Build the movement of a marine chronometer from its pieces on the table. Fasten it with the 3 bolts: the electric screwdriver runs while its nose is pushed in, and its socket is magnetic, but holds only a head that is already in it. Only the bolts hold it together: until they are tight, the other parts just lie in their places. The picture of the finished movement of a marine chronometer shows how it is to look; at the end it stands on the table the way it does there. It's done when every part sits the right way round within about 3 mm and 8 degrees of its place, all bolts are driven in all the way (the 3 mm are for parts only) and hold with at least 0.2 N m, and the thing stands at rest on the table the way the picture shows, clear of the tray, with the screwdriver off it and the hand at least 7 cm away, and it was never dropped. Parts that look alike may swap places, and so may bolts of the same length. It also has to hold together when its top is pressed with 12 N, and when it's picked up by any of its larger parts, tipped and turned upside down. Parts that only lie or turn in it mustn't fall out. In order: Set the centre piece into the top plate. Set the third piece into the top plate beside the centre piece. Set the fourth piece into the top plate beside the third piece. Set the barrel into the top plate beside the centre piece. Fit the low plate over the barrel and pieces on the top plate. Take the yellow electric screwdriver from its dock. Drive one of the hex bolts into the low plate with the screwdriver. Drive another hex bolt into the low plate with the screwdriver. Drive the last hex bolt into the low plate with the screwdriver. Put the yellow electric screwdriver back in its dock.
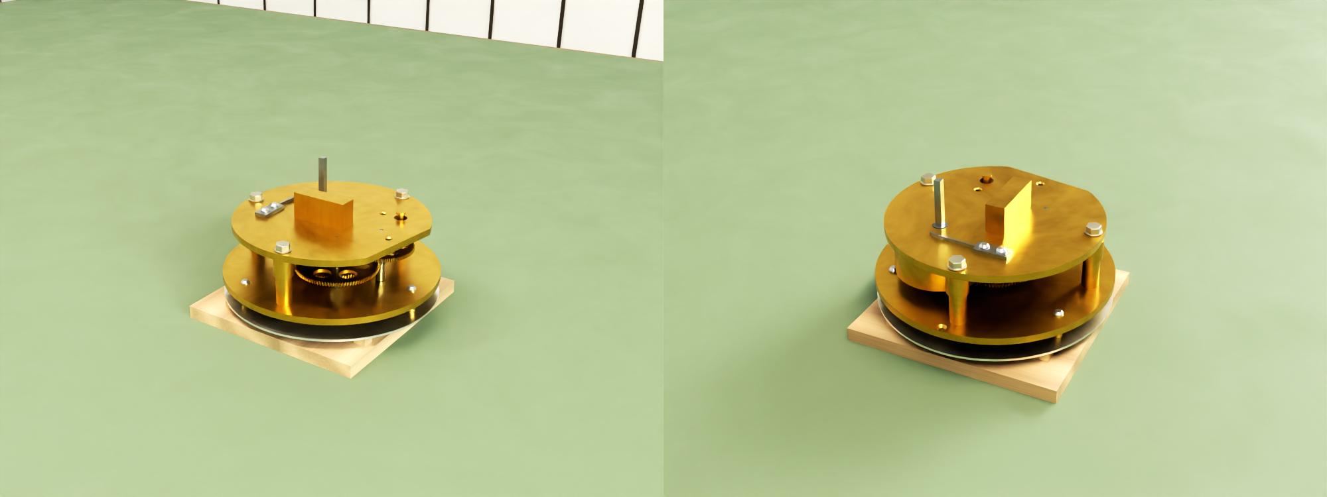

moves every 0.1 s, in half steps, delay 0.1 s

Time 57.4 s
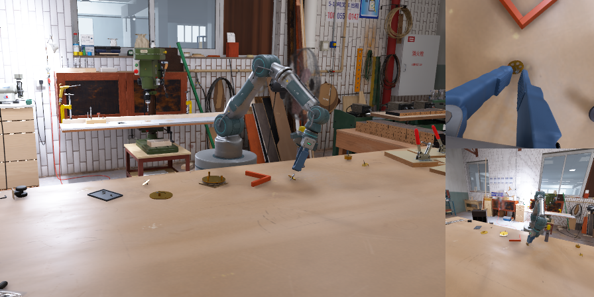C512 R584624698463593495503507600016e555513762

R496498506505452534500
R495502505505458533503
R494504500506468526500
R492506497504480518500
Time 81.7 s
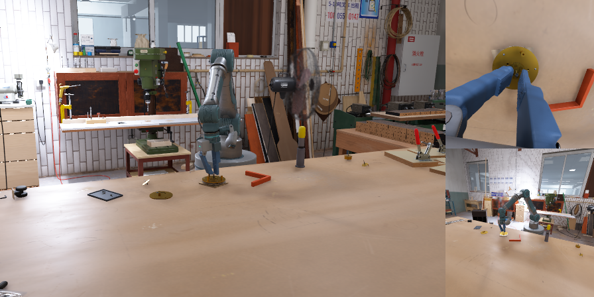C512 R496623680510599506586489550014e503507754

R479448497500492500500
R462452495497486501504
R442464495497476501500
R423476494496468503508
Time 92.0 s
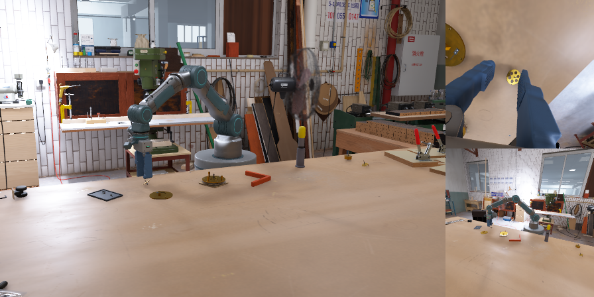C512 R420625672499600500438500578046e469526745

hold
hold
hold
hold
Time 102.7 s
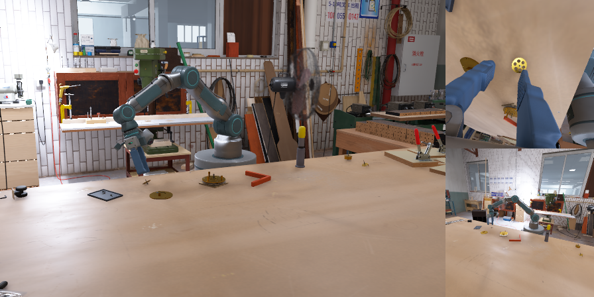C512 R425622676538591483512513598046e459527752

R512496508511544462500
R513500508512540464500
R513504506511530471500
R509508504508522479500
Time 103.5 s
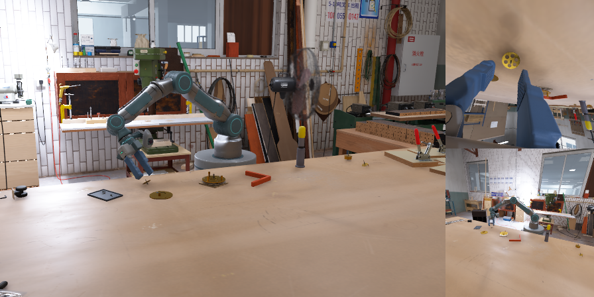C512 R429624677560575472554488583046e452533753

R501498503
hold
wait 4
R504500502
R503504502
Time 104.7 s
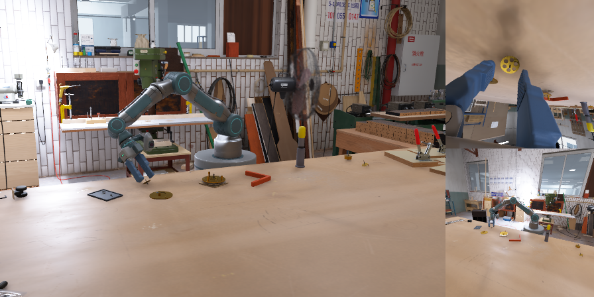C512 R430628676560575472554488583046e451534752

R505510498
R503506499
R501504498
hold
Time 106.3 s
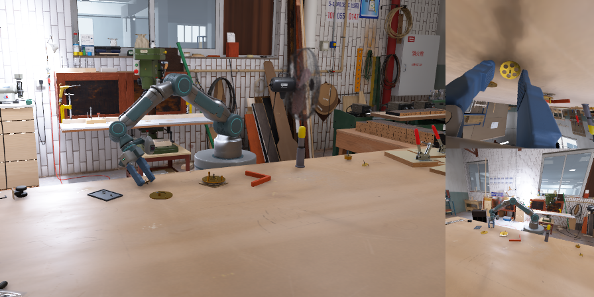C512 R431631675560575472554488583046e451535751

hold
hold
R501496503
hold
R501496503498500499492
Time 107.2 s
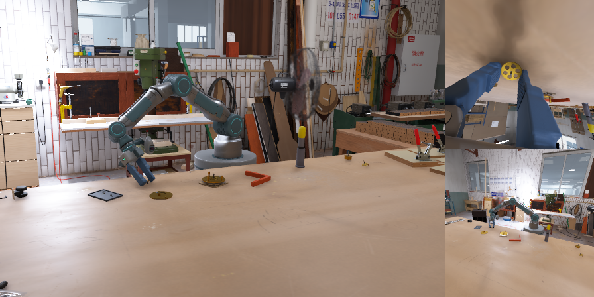C512 R431631675561574472554487583035e451536751

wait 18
R501496503
R501494503
R501488503499500502500
R508480502501500503500
R519472503502500505500
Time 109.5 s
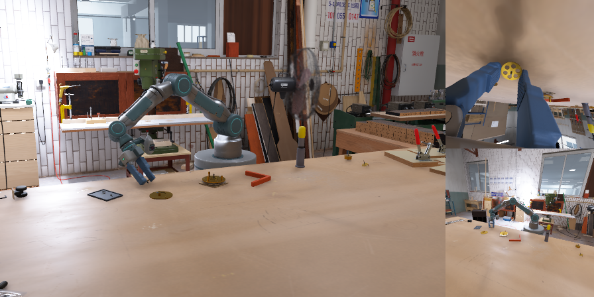C512 R431630675560574472554488583035e451535751

R537468504506498510500
R554466506508498514500
R576464508510498521500
R591466510513500524500
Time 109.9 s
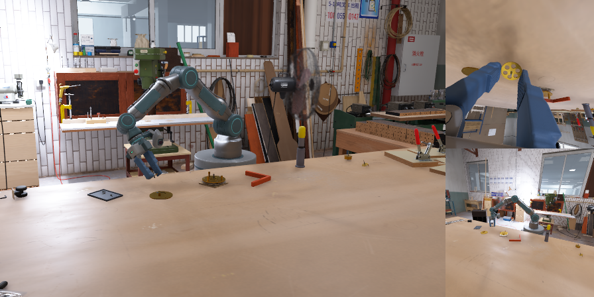C512 R440624676554580475555488583035e458527752

R601472512513500526500
R604480510514498526500
R605484510515498528500
R604486511515498527500
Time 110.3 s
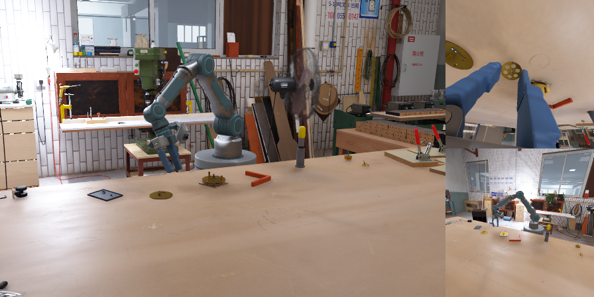C512 R461619677537591484556491582035e477512756

R603486513516498526500
R601488513515498527500
R601492515515498527500
R599496515513500526500
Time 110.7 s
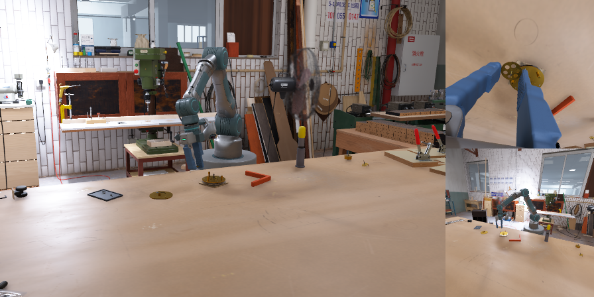C512 R483617679517598494557495582035e494505760

R593504512513500523500
R580514510512500519500
R558520507508498514500
R538520507506498508500
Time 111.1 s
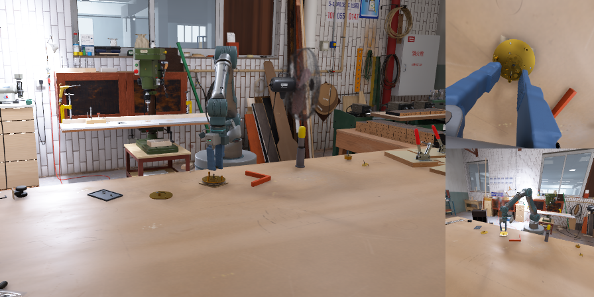C512 R501619681501600503558497582035e507503759

R519514506502500503500
R507510503
hold
hold
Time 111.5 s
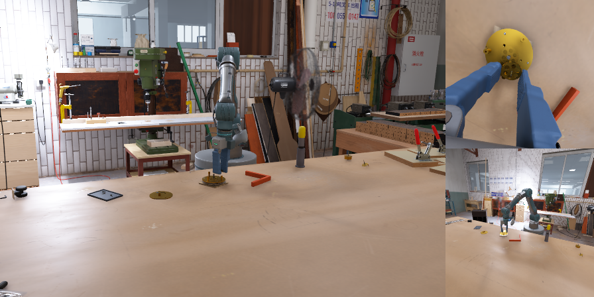C512 R505623682498600505557497582035e510504757

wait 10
R501498502
R503502500
R504508502
R504512502
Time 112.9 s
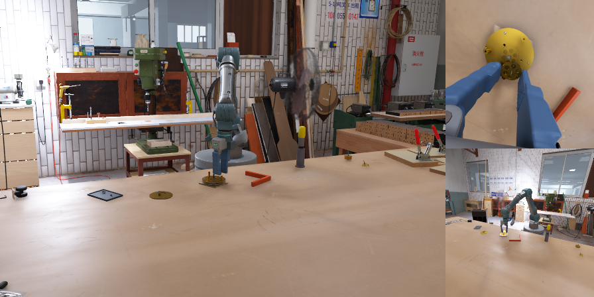C512 R505623681498600505557497582035e510505757

R502514503
R501514502
R501510502498502501500
R500506503
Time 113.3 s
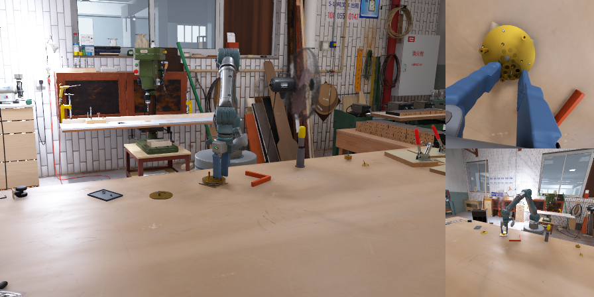C512 R505627681498600505558497582035e510506755

hold
hold
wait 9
R502498503
R502500503
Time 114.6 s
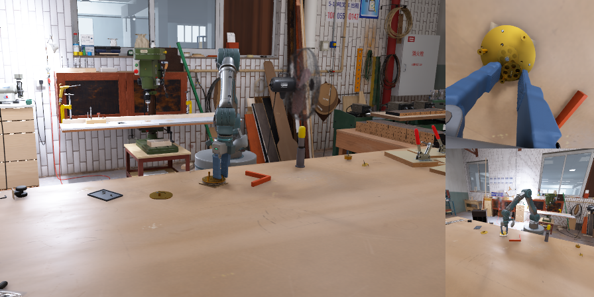C512 R505628682498600504558498581035e510506755

R502500503
hold
hold
R500500503
hold
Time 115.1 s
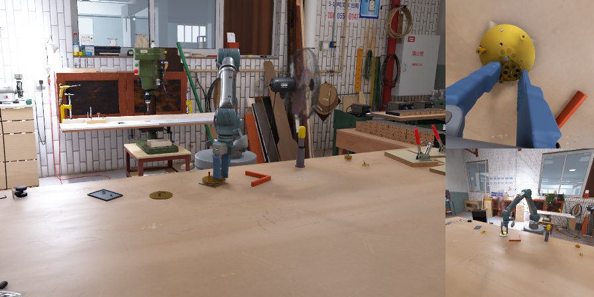C512 R506628682498600504558498581035e510506754

R500498500
hold
R501498502
R502500503
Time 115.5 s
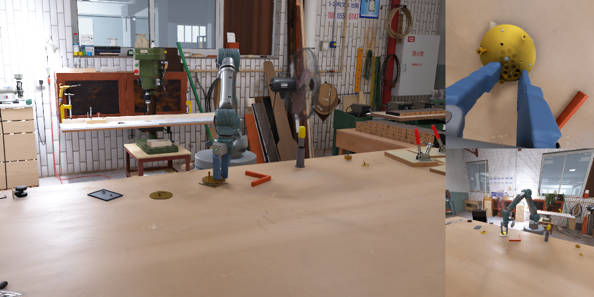C512 R505628681498600504558498581035e510506754

hold
hold
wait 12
R500498503
hold
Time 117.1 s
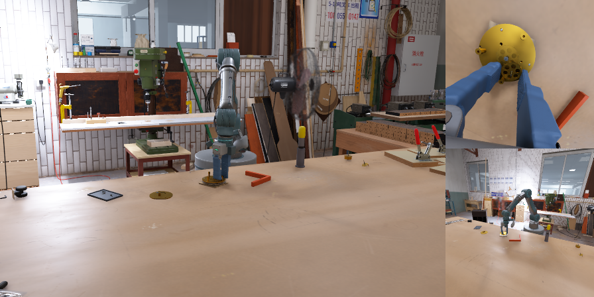C512 R506629682498600504558498581035e510506754

R500496503
hold
R500496503
hold
R501498502
hold
hold
R502498503
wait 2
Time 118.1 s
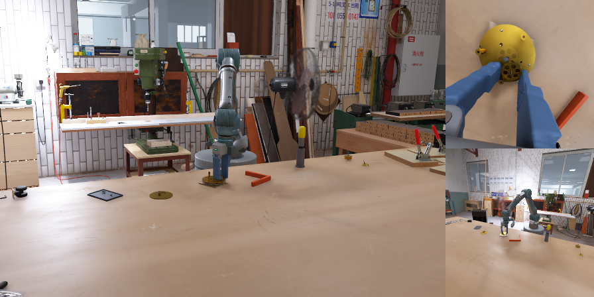C512 R505629682498600504558498581035e510506754

R500500503
R500500500
hold
hold
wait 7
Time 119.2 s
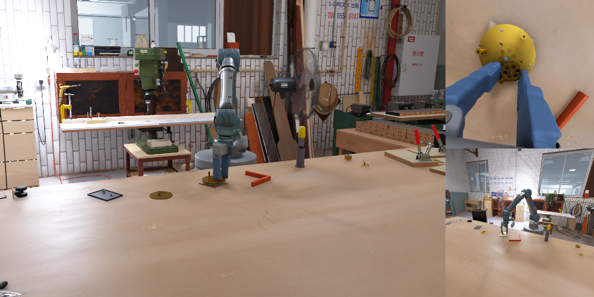C512 R506629682498600504558498581035e510506754

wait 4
R501498504
hold
R500496503501498502500
R500498503
hold
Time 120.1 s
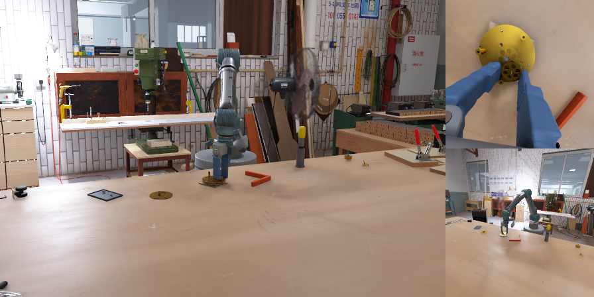C512 R505629682497600505557498582035e510506754

hold
hold
hold
hold
hold
R501498502
hold
hold
hold
R500498503
hold
R501498502
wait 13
R500498503
R500498503496500495500
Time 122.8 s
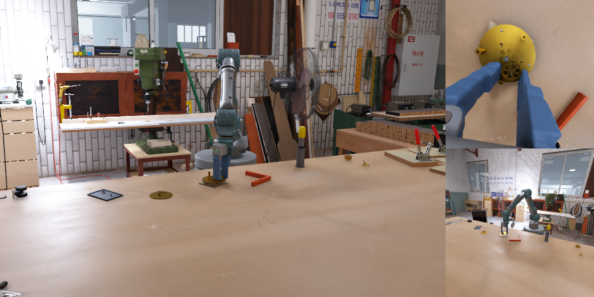C512 R505629682497600505557498582035e510506754

R500498503495500489500
R500496503494502485500
R501496502494502485500
R501496502494500485500
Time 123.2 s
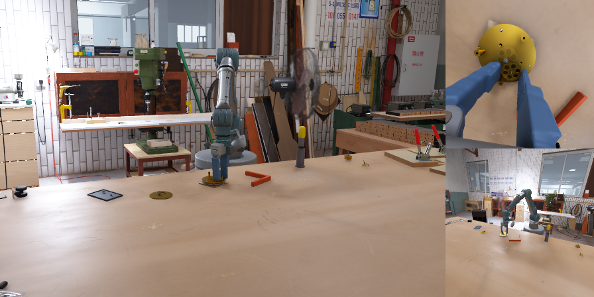C512 R505629682504600502557496582035e508506755

R501494502495500486500
R501496502497500492500
hold
hold
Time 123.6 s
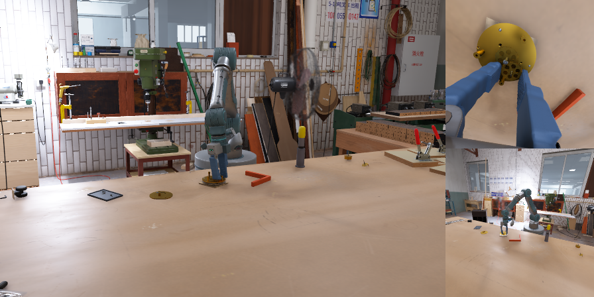C512 R505629682513599498557494582035e506505757

hold
hold
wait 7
R501498502500500500515
R501498502500500500506
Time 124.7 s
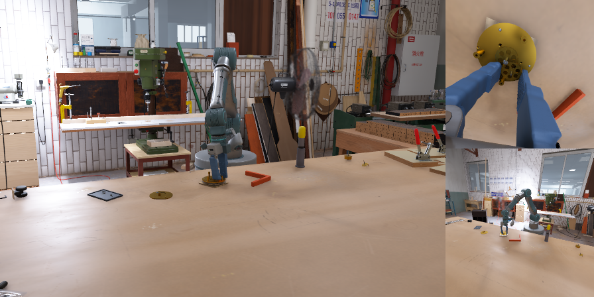C512 R505629682513599498557494582035e506505756

hold
hold
R500496503
hold
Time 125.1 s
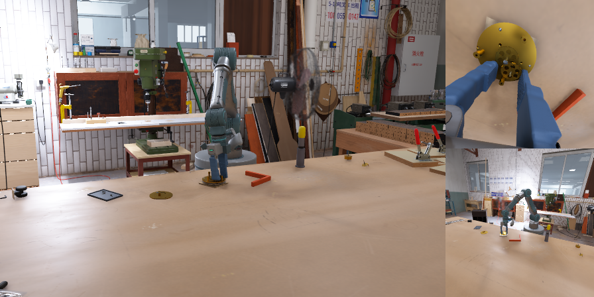C512 R505629682513599498557494582042e506505756

hold
hold
hold
R501496504
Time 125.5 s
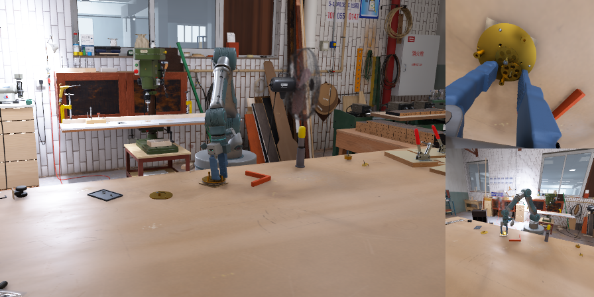C512 R505629682513599498557494582042e506505756

R502496506
hold
hold
hold
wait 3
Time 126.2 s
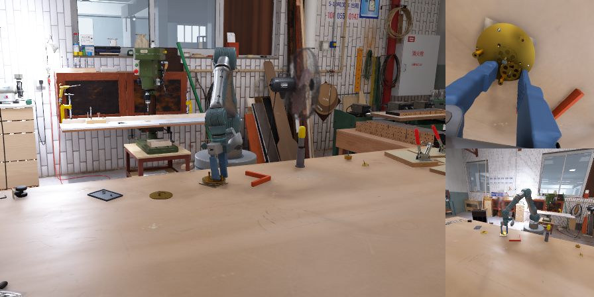C512 R505628682513599498557494582042e506505757

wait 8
R501496502
R500490503
R500484503500502500500
R498478504500508500500
R497476502503518500503
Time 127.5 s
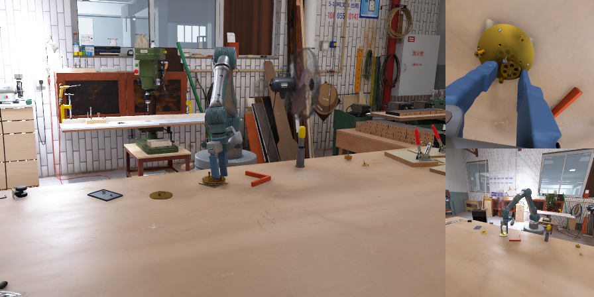C512 R505627682513599498558494581042e506504758

R496476501504530502500
R497478500506542503496
R499484499507554504500
R498488499506560505489
